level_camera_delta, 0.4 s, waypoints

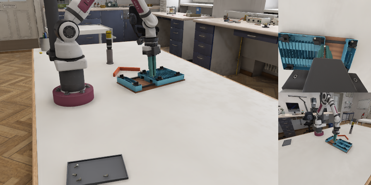R 65 365 1136, 6 99 -9, -82 0 -57, 6. Camera 1186, 0 38 93, 100 0 0

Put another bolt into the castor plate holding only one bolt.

R516504511500500500498
